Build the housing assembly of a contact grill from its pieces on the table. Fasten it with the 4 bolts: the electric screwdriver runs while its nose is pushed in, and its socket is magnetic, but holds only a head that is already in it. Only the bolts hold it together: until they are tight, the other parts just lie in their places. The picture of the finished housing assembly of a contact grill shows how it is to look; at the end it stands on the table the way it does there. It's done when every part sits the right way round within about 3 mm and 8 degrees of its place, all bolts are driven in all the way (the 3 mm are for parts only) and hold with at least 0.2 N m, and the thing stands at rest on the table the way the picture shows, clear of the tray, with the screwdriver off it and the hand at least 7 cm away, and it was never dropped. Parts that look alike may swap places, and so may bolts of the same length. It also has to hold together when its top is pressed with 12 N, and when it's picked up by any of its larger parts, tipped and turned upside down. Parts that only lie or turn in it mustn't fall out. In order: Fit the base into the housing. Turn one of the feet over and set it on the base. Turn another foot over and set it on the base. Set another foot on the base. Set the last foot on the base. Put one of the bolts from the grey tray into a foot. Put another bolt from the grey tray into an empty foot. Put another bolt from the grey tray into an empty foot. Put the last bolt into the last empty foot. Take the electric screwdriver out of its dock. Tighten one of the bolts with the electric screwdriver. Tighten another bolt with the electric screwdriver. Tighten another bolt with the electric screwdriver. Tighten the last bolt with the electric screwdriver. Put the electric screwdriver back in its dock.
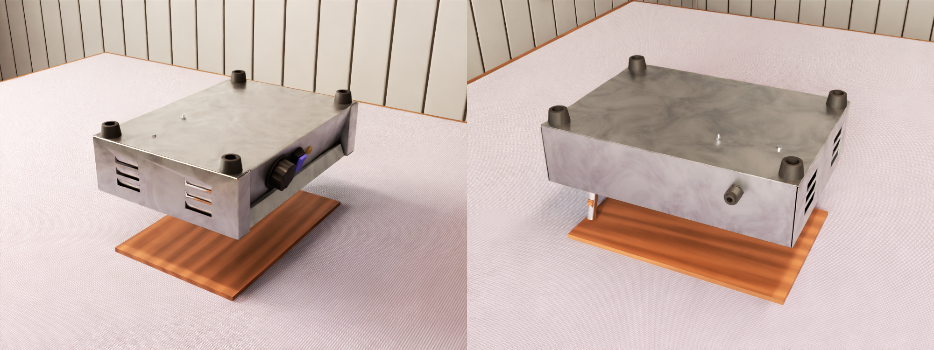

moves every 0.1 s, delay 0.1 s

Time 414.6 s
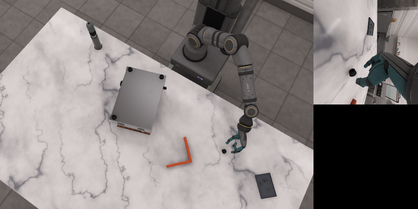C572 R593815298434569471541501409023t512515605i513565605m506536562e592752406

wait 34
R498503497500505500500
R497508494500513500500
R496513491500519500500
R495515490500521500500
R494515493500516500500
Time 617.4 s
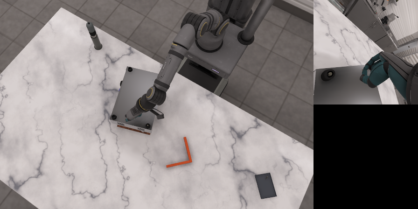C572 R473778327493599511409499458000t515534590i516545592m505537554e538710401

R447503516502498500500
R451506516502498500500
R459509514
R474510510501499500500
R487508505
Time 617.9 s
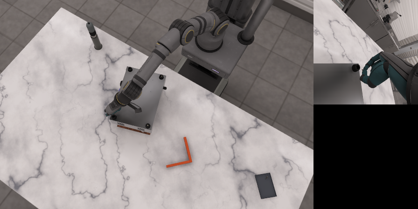C572 R451781334494599514410501455000t514534590i516545592m505537554e527721401

R496505501
hold
hold
hold
Rt501503499
hold
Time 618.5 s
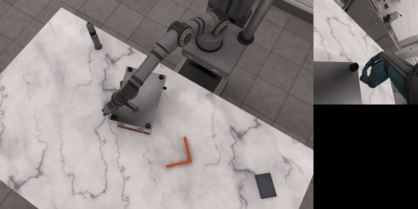C572 R449782335494599514411501455000t514534590i516545592m505537554e526724401

hold
hold
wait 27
Rt501503498
hold
hold
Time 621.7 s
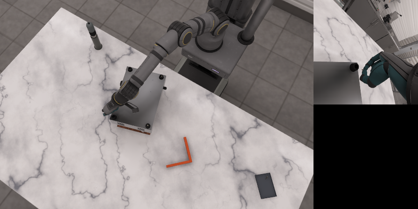C572 R449782335494599514411501455000t515534590i516545592m505537554e526724401

Ri500497498
hold
hold
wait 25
R501500498
R503501495
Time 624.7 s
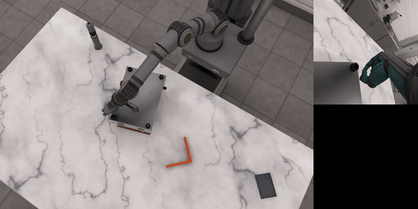C572 R449782335494599514411501455000t515534590i516545591m505537554e526724401

R504502491
R505502490
R503502491
R503503494500499500500
R501504497
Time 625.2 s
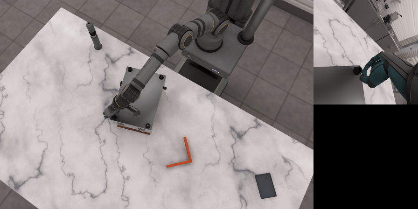C572 R450783332494599514411501455000t515534590i516545591m505537554e526726399

R500504499
hold
hold
R500500500t500503499
hold
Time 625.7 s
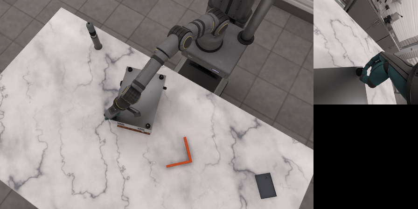C572 R451785331494599515411501454000t515534590i516545591m505537554e526727398

hold
hold
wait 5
Rt500502499i500498499
Rt500501500i500499500
Rt500499500i500501500
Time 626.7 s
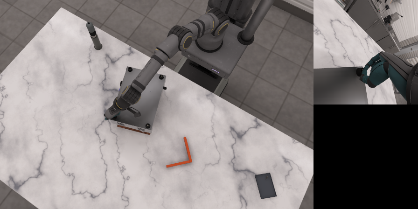C572 R451785331494599514411501454000t515534590i516545592m505537554e526727398

Rt500498500i500502500
Rt500497500i500503500
Rt500495500i499505500m500500502
Rm500500505
Rt500497500m500499506
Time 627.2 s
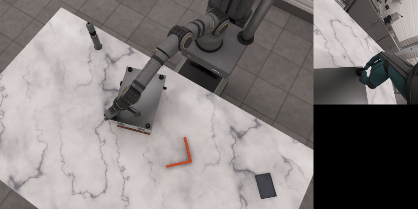C572 R451785331494599514411501454000t515531591i515549592m505537555e526727398

Rt500498500m500498504
Rm500499503
Rm500500502
hold
Rm500501502
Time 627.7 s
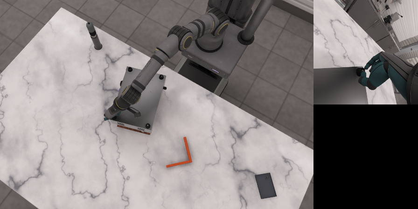C572 R451785331494599514411501454003t515528591i515551592m506536561e526727398

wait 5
R500498501
R500496501
R499494502498500499500
R498494504495500498500
R498495508492500496500e493489518
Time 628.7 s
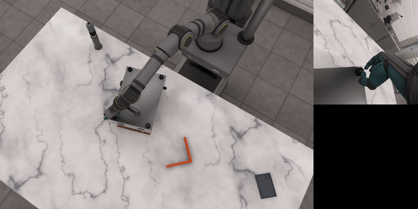C572 R451784331494599513411501454003t515528591i515551592m506537562e526726398

R498497510489500495500
R497497509490500495500
R498498506
hold
hold
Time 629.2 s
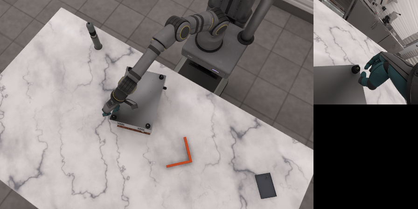C572 R450782334500600501411500454003t515528591i515551592m506537562e523722406

R500500500
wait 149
R500497500
R500491500
R500489500
R500492501
hold
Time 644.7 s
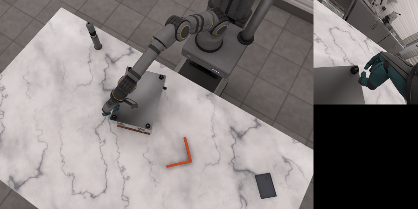C572 R450780334500600501411500454003t515528591i515551592m506537562e524721406

hold
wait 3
B500502500
B500507500
B499514500
B499522500
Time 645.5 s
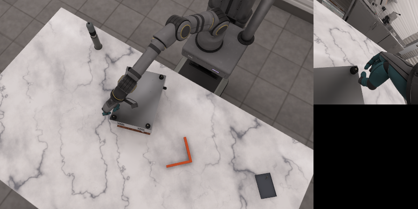C572 R451780334500600501411501454003t515528591i515551592m506537562e525721406

B499530500
B498538500
B498544500
B498550500
B497556500
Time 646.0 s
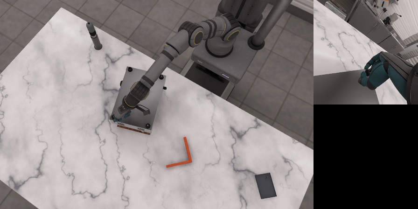C572 R465780325500600501411501454003t515528591i515551592m506537562e539721397

B497561500
B497565501
B497569501
B496572500
B496574500
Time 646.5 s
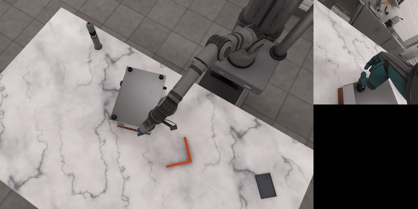C572 R493780308500600501411501454003t515528591i515551592m506537562e567721381

B496574500
B497574500
B497574500
B497572501
B496570501
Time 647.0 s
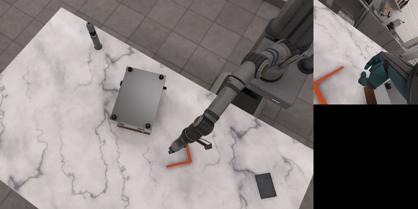C572 R524779291500600501411500454003t515528591i515551592m506537562e601721361

B497566500
B497562500
R499500500 B497558500
B497553500
B498546500
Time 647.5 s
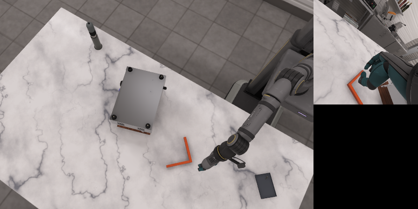C572 R557780272500600501411500454003t515528591i515551592m506537562e630721344

B499539500
B499532500
B499525500
B499517500
B499509500
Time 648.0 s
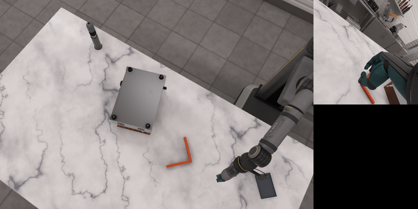C572 R574779261500600501411500454003t515528591i515551592m506537562e647721334

hold
hold
hold
hold
hold
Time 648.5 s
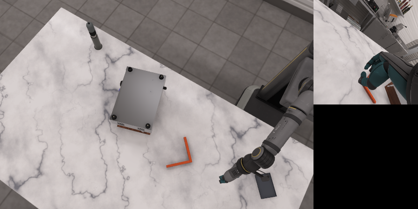C572 R576780261500600501411501454003t515528591i515551592m506537562e649721333

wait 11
R503502500500502500500
R511506500500506500500
R522513501500511500500
R535520502500518500500
R543526503500523501500
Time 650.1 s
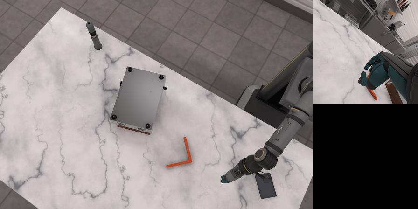C572 R578781261500600501409501458003t515528591i515551592m506537562e651718332

R547528503500526501500
R547529503500526501500
R547529503500527501500
R548529503500527501500
R548530503500527500500
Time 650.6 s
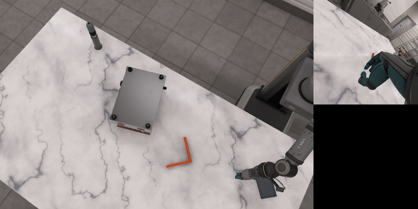C572 R600795262499600500400499498003t515528591i515551592m506537562e665712324

R548530503501526500500
R548530502501526500500e513515480
R548530502501526501500
R547530502500526501500
R547530503500526500500
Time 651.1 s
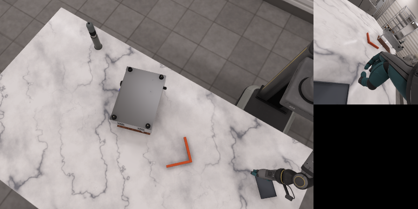C572 R620807263499600501406498535003t515528591i515551592m506537562e673717315

R544529503500525500500
R537526503501521500500
R524520501501513500500
R512513501500507499500
hold
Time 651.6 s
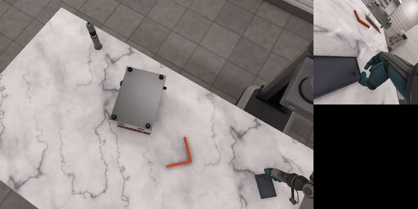C572 R640821264498600502427497568003t515528591i515551592m506537562e678727307

hold
hold
hold
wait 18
R498502498500498500500
R495504496499496500500
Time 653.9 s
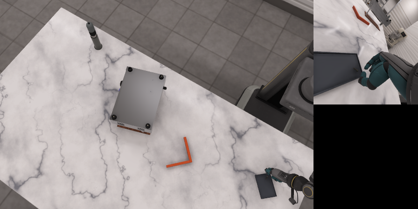C572 R641822264499600502428498570003t515528591i515551592m506537562e678728307

R493507494499495499500
R492508494499494498500
R494508495499495499500
R496508497499497499500
R498506499
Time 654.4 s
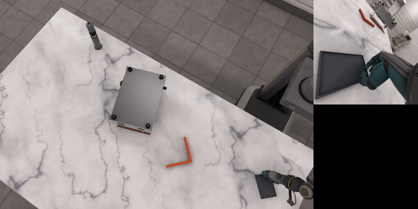C572 R639826261500600501423500564003t515528591i515551592m506537562e677730306

hold
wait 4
R500500500
R500502500
R500505500
R500506500
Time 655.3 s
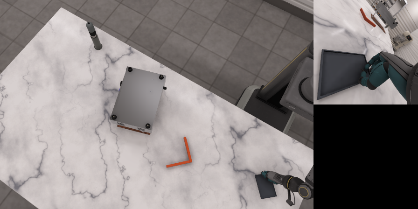C572 R638827261500600500423500564003t515528591i515551592m506537562e677731306

hold
R500505500i500501500
R500504501t500502500i500498500
R500503501t500502499i500499500
Rt500504499i500497499m500500498
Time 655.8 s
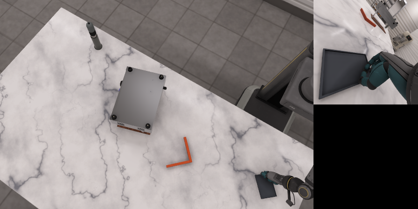C572 R638828261500600500423500564002t515528590i515550591m506537562e677732305

R499502501m500500497
hold
Ri500498500m500500497
Rt500502499m500500497
R500500501
R500501501t500502500i500499500m500500497
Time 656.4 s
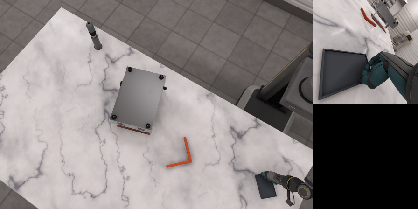C572 R638828261500600500423500564000t515532589i516546590m506537558e677732305

Ri500499500
R500502501t500502500m500500498
R500505500i500499500m500501498
R500506500
R500505500
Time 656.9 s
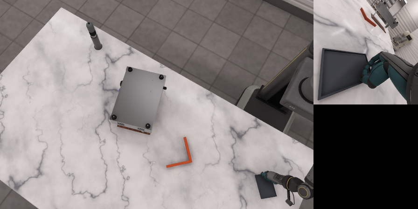C572 R638828261500600500423500564000t515534589i516546589m506537554e677732305

R500504500
R500503500
hold
R500502500
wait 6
Re531503491
hold
R500499500
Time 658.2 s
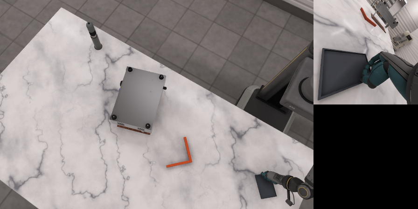C572 R638829261500600500423500564000t515534589i516545589m506538554e679732304

R499497500
R499494501i500498500
R499492500
Rt500502500
R499497500
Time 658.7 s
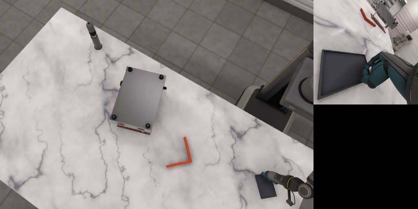C572 R638827261500600500423500564000t515534589i516545590m506538554e685731303

Rt500502499i500498499
R500499501
Rt500502499
hold
hold
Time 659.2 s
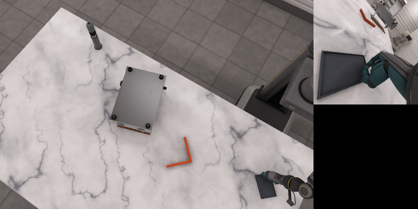C572 R638826261500600500423500564000t515534589i516546591m506538554e685731304

hold
hold
Ri500497499
hold
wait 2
Rt501503499
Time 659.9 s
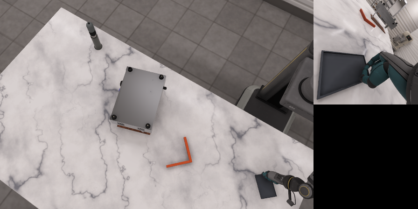C572 R638826261500600500423500564000t515534590i516545591m506538554e685731304

hold
hold
hold
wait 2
Ri501497498
hold
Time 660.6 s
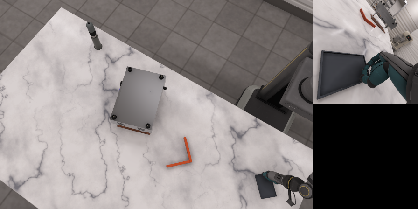C572 R638826261500600500423500564000t515534590i516545591m506538554e685731304

Rt500503498
hold
hold
hold
hold
